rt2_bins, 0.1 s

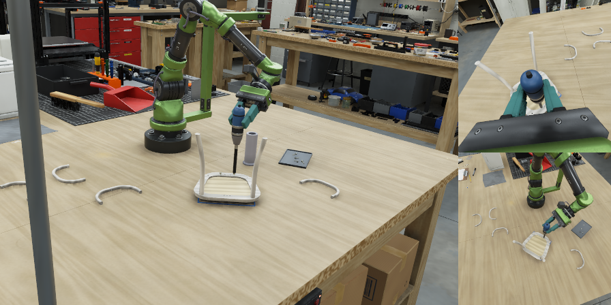R 374 -49 198, 14 -81 -56, -98 -17 0, 35. Camera 1208 -1032 596, -62 70 -36, 73 68 6

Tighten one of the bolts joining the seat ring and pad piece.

0 128 128 130 128 128 128 187
